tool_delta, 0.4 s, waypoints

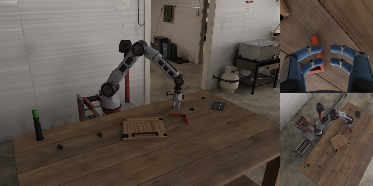R 279 838 1675, -6 100 1, 25 0 97, 16, tips 18 -16 131, 18 16 131, -18 16 130, -18 -15 130. Base. Camera 881, 0 38 92, 100 0 0

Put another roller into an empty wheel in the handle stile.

R474515494512525436501t500500500i500500500m500500500r500500500 B500499500
